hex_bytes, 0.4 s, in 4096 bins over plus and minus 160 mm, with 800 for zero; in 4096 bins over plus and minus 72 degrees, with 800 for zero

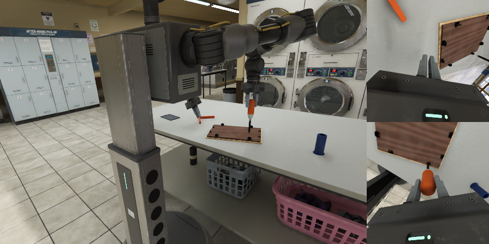R 354 274 1029, -1 100 1, 99 1 16, 34. L 86 404 1291, 36 88 -31, 65 -48 -58, 5. Base. Camera 492, -2 32 95, 100 5 0

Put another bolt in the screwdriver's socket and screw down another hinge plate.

80080F86F7F7800812C7C95B43769A8A5849391EE0800800800
